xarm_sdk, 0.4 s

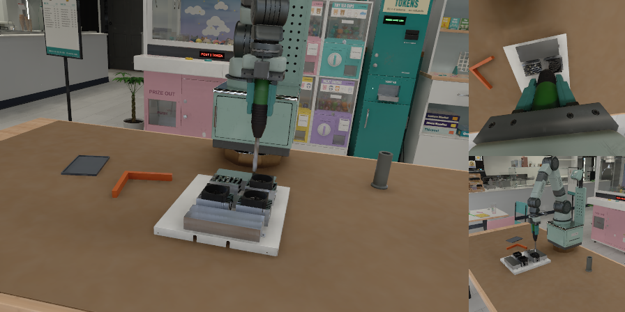R 328 48 240, 0 0 -100, 2 100 0, 37. Camera 1210 152 428, -93 -17 -33, -20 98 7
arm.set_servo_cartesian([328.1, 47.8, 240.1, -180.0, -0.1, 179.0])
arm.set_gripper_position(335)

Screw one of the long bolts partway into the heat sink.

arm.set_servo_cartesian([328.2, 47.9, 235.8, -180.0, -0.1, 179.0])
arm.set_gripper_position(245)
